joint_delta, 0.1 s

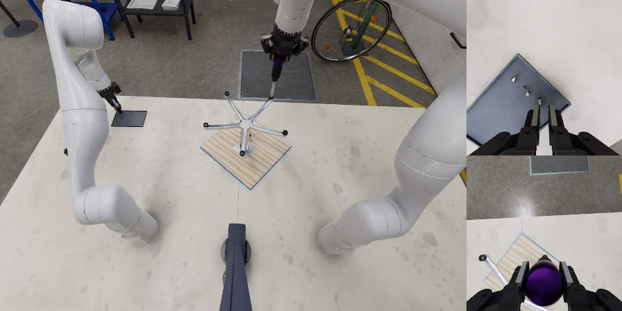R joints 11 17 -30 79 24 69 133, 532 -108 1140, 38 -1 -93, -5 -100 -1, 36. L joints -10 54 31 77 -30 57 -91, 581 581 804, 0 0 -100, 68 73 0, 10. Camera -93 4 1570, 51 3 -86, 6 -100 0

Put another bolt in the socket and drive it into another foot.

R500501500500499500501491 L508496501504501500494501
